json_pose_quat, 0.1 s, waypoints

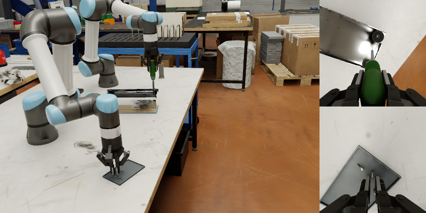R 543 -659 37, 0 0 -100, -97 -24 0, 8. L 525 9 255, 1 0 -100, 86 50 1, 30. Camera 982 -1584 703, -24 89 -38, 97 24 -4
{"right": {"position": [0.543, -0.659, 0.037], "rotation": [0.001, 0.787, -0.617, 0.001], "gripper": 0.008}, "left": {"position": [0.525, 0.009, 0.255], "rotation": [0.005, 0.498, 0.867, 0.003], "gripper": 0.030}}

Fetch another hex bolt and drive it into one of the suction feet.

{"right": {"position": [0.544, -0.659, 0.030], "rotation": [0.001, 0.786, -0.619, 0.001], "gripper": 0.009}, "left": {"position": [0.524, 0.010, 0.250], "rotation": [0.006, 0.498, 0.867, 0.002], "gripper": 0.000}}
